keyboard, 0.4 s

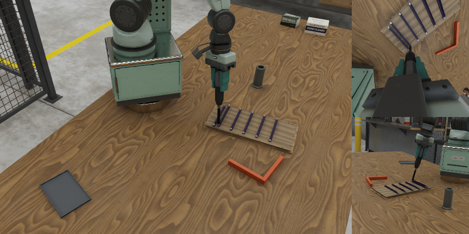R 156 635 920, 6 98 -18, 61 -18 -77, 30. Camera 809, 1 65 76, 100 -1 0

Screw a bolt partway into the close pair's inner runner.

> d5 r1 s18 i6 j2 x30
